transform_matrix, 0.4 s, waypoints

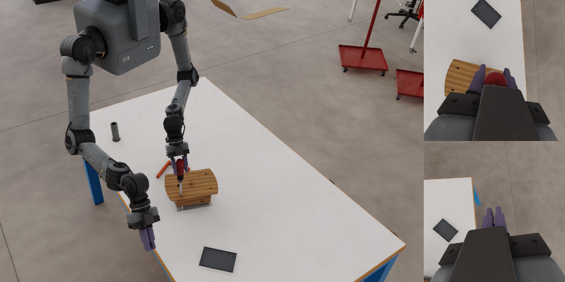R 617 -493 1152, 55 -31 -77, -27 -94 19, 8. L 373 -74 1034, 42 -26 -87, -54 -84 -1, 39. Base. Camera 1255 -1006 2277, -47 61 -64, 78 63 3
right matrix: 0.791 -0.269 0.550 0.617 -0.105 -0.944 -0.312 -0.493 0.603 0.189 -0.775 1.152; gripper: 0.008
left matrix: 0.728 -0.540 0.422 0.373 -0.476 -0.841 -0.256 -0.074 0.493 -0.015 -0.870 1.034; gripper: 0.039
base: 0.000 0.000 0.000

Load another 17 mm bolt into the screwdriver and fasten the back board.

right gripper: 0.009
left matrix: 0.727 -0.541 0.422 0.372 -0.476 -0.841 -0.258 -0.074 0.494 -0.013 -0.869 1.030; gripper: 0.000
